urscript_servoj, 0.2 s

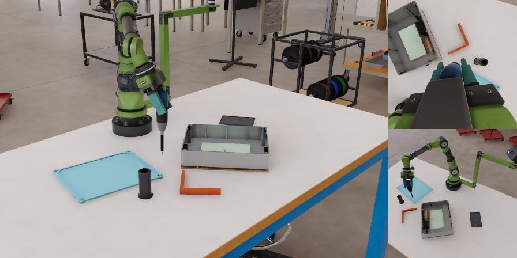R joints 47 13 14 95 4 72 -91, 414 -183 255, 41 21 -89, 47 -88 1, 42. Camera 1523 -1155 803, -65 65 -39, 71 71 0
servoj([0.8211, 0.2210, 0.2459, 1.6540, 0.0674, 1.2587, -1.5949])
rq_move(142)

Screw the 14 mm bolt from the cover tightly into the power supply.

servoj([0.7255, 0.1809, 0.2561, 1.6456, 0.0448, 1.2110, -1.3491])
rq_move(169)
